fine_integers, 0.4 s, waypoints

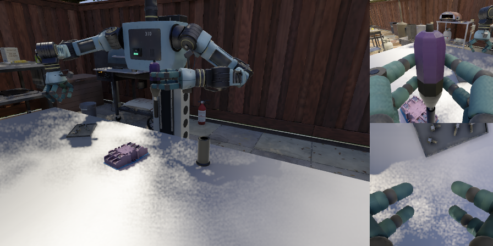R 429 -240 123, -4 10 -99, 95 33 -1, 43, tips 19 -28 113, 19 31 116, -19 31 116, -19 -31 116. L 414 284 263, 59 -81 -2, -81 -59 0, 27, tips 19 20 130, 19 -23 131, -19 -23 131, -19 20 130. Base. Camera 998 734 375, -82 -47 -34, -50 87 1
42909,-24028,12327,-17709,-24832,-854,4312,1858,-2828,11300,1857,3104,11624,-1857,3107,11623,-1857,-3104,11624,41362,28434,26286,16747,-8476,16473,2716,1858,2003,13029,1857,-2333,13066,-1857,-2266,13095,-1857,2048,13044,0,0,0

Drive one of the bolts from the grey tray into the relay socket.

45225,-16066,6699,-15385,-25371,-1545,1832,1858,-1585,10870,1857,1747,10884,-1857,1749,10883,-1857,-1746,10884,41319,28451,26351,16731,-8481,16481,1223,1865,-324,12104,1957,1465,11065,-1857,1714,10704,-1857,-1752,10826,5,11,2
